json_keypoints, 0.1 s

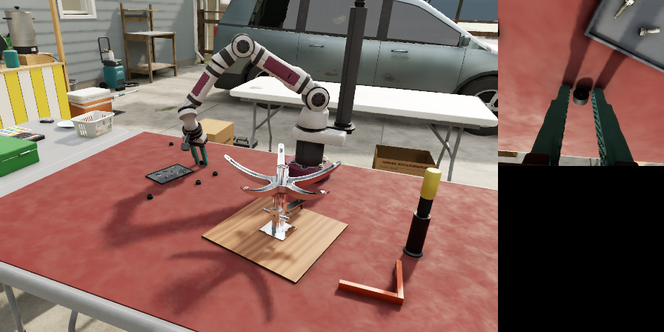R 95 -395 16, -40 -1 -91, 4 -100 0, 26. Camera 1217 218 557, -86 -32 -40, -36 93 3
{"arm": {"points": [143.9, -393.7, 125.5, 94.5, -372.5, 15.8, 96.1, -418.0, 15.8]}}

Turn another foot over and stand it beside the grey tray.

{"arm": {"points": [130.5, -393.7, 132.0, 93.2, -372.1, 17.7, 94.8, -417.6, 17.7]}}
